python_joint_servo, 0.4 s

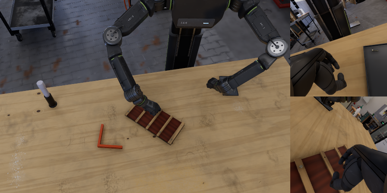R joints 69 50 -99 77 123 -46 -78, 512 -232 74, -1 0 -100, 12 99 0, 12, tips 14 22 90, 14 56 92, 5 36 62, -8 34 55, -18 33 50. L joints 73 35 -120 95 -67 66 87, 310 149 36, -15 24 -96, 84 55 0, 5, tips 15 -27 90, 15 -52 91, 6 -37 62, -8 -33 55, -18 -33 50. Torso joints 777. Base. Camera 1153 -266 1200, -55 0 -84, -2 100 1
right.servo_j([1.206, 0.875, -1.733, 1.350, 2.139, -0.803, -1.354])
right.gripper.move(0.012)
right.move_thumb(0.014, 0.022, 0.090)
right.move_index(0.014, 0.056, 0.092)
right.move_middle(0.005, 0.036, 0.062)
right.move_ring(-0.008, 0.034, 0.055)
right.move_little(-0.018, 0.033, 0.050)
left.servo_j([1.277, 0.610, -2.092, 1.662, -1.174, 1.148, 1.512])
left.gripper.move(0.005)
left.move_thumb(0.015, -0.027, 0.090)
left.move_index(0.015, -0.052, 0.091)
left.move_middle(0.006, -0.037, 0.062)
left.move_ring(-0.008, -0.033, 0.055)
left.move_little(-0.018, -0.033, 0.050)
torso.move(0.777)
base.move(0.000, 0.000, 0.000)

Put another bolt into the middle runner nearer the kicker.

right.servo_j([1.202, 0.872, -1.730, 1.339, 2.146, -0.809, -1.365])
right.move_index(0.015, 0.057, 0.092)
left.servo_j([1.276, 0.605, -2.090, 1.656, -1.171, 1.150, 1.513])
left.move_thumb(0.015, -0.026, 0.090)
left.move_ring(-0.008, -0.033, 0.056)
left.move_little(-0.018, -0.033, 0.049)
base.move(-0.022, 0.097, -0.089)
